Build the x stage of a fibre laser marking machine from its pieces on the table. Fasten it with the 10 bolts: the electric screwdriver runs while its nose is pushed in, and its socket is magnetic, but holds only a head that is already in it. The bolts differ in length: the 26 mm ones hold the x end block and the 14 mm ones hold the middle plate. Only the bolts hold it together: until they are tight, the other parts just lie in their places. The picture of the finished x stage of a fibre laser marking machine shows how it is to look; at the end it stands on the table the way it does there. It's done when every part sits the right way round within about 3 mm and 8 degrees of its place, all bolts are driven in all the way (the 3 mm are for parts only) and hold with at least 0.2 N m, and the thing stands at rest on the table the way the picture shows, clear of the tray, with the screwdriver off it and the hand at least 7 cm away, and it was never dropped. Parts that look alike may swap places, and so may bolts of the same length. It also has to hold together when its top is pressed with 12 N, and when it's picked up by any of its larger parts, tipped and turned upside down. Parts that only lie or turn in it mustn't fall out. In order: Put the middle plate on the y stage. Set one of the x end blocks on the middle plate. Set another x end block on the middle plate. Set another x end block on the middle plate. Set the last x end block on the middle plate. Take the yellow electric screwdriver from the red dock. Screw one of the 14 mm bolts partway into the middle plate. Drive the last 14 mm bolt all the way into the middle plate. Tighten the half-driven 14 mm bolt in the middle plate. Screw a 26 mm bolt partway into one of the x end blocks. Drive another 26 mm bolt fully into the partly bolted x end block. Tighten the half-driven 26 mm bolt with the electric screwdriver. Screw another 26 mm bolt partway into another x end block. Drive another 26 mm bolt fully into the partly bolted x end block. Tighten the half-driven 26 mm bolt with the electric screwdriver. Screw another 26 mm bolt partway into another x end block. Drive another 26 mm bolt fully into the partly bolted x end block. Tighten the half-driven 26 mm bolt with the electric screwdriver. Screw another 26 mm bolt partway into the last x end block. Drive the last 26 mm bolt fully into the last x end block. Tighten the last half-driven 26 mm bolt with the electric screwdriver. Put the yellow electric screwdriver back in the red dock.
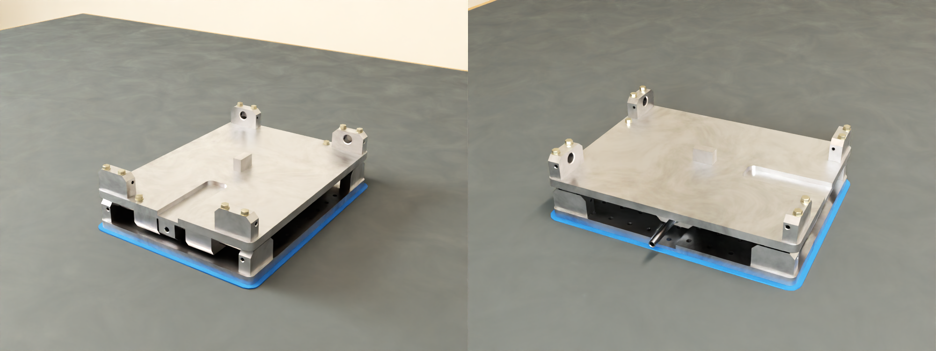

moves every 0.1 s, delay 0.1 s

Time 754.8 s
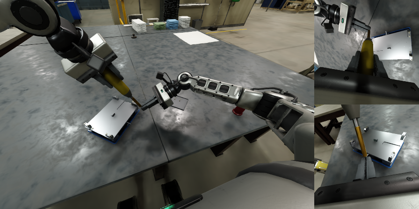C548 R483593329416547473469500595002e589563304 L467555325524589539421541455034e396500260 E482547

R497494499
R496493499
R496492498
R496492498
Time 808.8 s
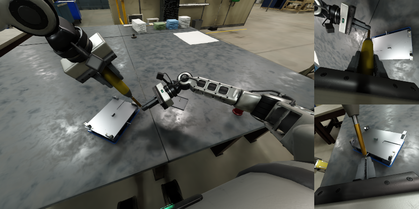C548 R483593330416547472468501595002e588565304 L466554325525589540421542456034e396500260 E482547

R498495499
R498495499
R497494499
R496493498
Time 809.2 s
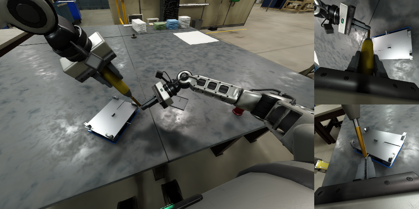C548 R483592329417548472469501595002e588565304 L466554325524589539420542456034e396500259 E482547

R496492498
R496492498500500502507
R497494499
R497494499
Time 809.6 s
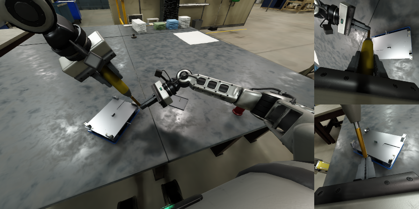C548 R482591329417548472469501595001e588564305 L466554325524589540421542456034e396499259 E482547

R497495499500500501507
R498497499500500501507
R500501500
R501503500
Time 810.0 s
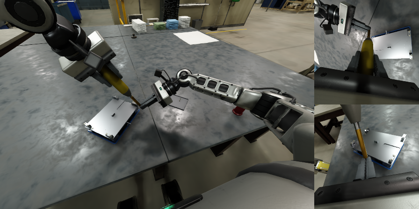C548 R482591329417548472469501595001e588564305 L466554325524588540421542456034e396499259 E482547

R501501500500500502490
hold
hold
hold
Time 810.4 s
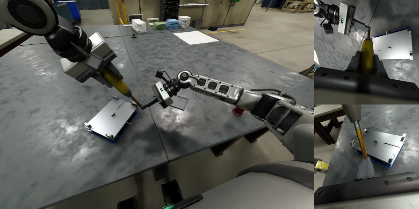C548 R483592329416547472469500595000e589565304 L466554325524588540421542456034e396500259 E482547

hold
hold
hold
hold
